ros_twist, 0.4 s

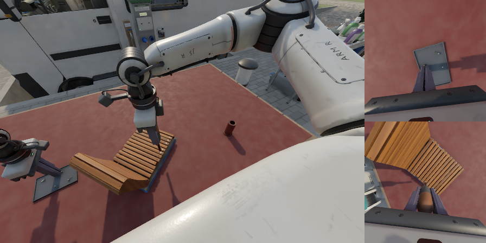R 405 -49 174, 0 0 -100, 95 -30 0, 33. L 520 380 16, 1 5 -100, -100 3 -1, 2. Base. Head -25 50. Camera 140 -33 554, 58 -27 -77, -42 -91 0

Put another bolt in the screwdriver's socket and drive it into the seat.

right_twist: {linear: {x: -0.002, y: -0.015, z: 0.040}, angular: {x: 0.00, y: 0.00, z: -0.14}}
right_gripper: {position: 0.000}
left_twist: {linear: {x: 0.002, y: -0.001, z: 0.020}, angular: {x: 0.00, y: 0.00, z: 0.00}}
left_gripper: {position: 0.000}
cmd_vel: {linear: {x: 0.000, y: 0.000}, angular: {z: 0.000}}
head: {pan: 0.00, tilt: 0.00}
